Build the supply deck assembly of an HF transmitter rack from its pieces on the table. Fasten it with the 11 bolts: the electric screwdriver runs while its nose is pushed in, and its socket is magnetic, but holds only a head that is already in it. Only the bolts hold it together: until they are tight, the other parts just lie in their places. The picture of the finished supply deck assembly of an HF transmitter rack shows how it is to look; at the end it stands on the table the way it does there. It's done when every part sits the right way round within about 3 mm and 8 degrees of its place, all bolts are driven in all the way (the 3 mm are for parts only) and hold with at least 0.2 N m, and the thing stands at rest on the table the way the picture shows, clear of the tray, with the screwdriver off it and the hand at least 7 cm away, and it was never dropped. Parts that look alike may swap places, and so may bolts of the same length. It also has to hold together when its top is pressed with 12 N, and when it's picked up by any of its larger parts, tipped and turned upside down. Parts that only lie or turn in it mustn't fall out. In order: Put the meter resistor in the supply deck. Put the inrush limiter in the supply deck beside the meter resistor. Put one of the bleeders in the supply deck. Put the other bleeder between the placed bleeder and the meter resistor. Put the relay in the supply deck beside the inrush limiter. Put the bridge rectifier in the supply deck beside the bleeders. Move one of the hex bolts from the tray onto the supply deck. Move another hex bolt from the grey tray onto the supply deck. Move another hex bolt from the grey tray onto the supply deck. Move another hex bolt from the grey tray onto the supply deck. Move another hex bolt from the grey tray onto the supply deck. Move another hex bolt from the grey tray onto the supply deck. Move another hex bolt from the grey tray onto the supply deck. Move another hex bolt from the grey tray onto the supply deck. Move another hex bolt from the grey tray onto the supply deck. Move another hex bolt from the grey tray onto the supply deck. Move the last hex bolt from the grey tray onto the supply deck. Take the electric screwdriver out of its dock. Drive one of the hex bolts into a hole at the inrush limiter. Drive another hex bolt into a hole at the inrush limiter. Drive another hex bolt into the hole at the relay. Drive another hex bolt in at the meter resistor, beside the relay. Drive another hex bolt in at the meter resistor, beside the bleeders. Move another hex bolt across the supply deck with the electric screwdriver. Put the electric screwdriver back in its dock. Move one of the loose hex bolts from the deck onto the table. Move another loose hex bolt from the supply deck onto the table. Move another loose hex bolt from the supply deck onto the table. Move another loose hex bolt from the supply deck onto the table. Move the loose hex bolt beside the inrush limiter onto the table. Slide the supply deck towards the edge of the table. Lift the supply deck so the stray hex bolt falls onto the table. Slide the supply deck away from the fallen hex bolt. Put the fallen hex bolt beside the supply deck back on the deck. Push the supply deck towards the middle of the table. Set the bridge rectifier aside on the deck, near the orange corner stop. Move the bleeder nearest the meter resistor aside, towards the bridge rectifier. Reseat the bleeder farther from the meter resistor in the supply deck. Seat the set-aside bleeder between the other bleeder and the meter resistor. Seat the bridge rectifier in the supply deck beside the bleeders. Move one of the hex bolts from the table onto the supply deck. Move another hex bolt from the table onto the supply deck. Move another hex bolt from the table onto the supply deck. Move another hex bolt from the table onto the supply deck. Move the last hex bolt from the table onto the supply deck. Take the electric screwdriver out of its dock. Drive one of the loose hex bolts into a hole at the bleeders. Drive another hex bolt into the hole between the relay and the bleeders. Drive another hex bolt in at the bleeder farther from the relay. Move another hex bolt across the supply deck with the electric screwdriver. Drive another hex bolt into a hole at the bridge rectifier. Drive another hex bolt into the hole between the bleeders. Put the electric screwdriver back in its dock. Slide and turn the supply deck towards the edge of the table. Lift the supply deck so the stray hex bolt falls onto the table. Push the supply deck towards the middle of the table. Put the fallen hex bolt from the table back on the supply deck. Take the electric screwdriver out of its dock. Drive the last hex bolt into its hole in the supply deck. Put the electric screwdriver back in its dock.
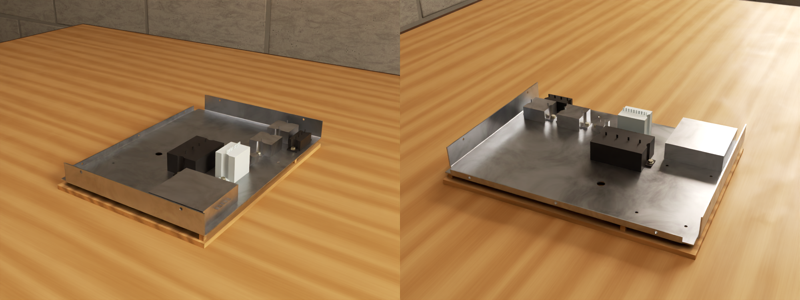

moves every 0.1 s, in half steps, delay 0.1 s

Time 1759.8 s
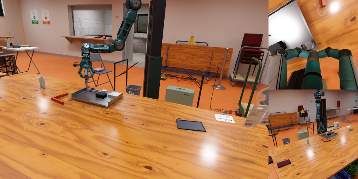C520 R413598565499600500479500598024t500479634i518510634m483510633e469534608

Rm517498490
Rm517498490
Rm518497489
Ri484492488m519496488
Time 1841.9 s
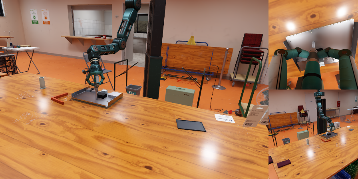C520 R441597522501600500463500593024t500479635i518510634m483510634e473530589

Ri488505496m514482484
Ri488505496m514482484
Ri488505496m514482484
Ri488505496m515482484
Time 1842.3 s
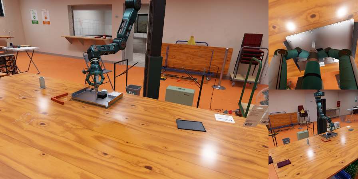C520 R441597522501600500463500593024t500479635i518510634m483510634e473530589

Ri488505496m514482484
R500498500i488505496m514482484
R500496500i488505496m514482484
R498488501i488505496m515482483
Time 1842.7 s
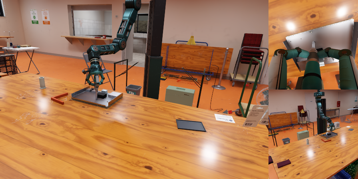C520 R441597522501600501463500593024t500479635i518510634m483510634e473530589

R497478503i488505496m515482483
R494466505i488505496m514482484
R492460512i488505496m514482484
R486462527i488505496m515482484
